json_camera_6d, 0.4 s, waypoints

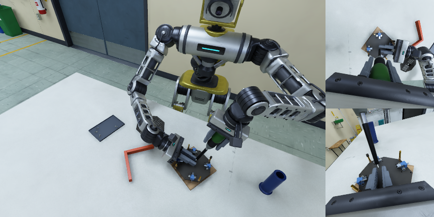R 124 212 692, 85 53 3, -37 62 -69, 13. L 171 117 583, -27 65 71, -84 -52 16, 36. Base. Camera 658, 4 -73 -68
{"right": {"position": [0.124, 0.212, 0.692], "rotation": [0.384, -0.574, -0.724, -0.371, 0.622, -0.690], "gripper": 0.013}, "left": {"position": [0.171, 0.117, 0.583], "rotation": [-0.471, 0.551, -0.689, -0.838, -0.523, 0.156], "gripper": 0.036}, "base": [0.000, 0.000, 0.000]}

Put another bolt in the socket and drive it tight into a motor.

{"right": {"position": [0.123, 0.211, 0.691], "rotation": [0.392, -0.569, -0.723, -0.369, 0.622, -0.690], "gripper": 0.013}, "left": {"position": [0.139, 0.075, 0.617], "rotation": [-0.478, 0.572, -0.667, -0.874, -0.390, 0.292], "gripper": 0.026}, "base": [0.000, 0.000, 0.000]}
